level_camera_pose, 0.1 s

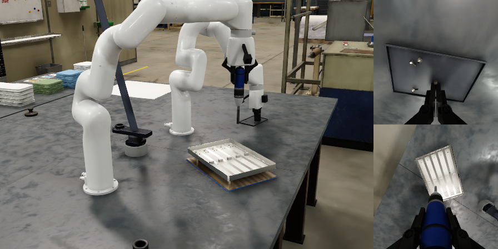R 195 306 1448, -1 100 -1, -99 -1 -15, 38. L 375 643 2015, 7 99 -9, 52 4 85, 2. Camera 1432, 0 32 95, 100 1 0
R549576612499600499401499485038 L594661754507599491552504585002

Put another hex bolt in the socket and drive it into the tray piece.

R549576612499600499401499485001 L594661754507599491552504585000
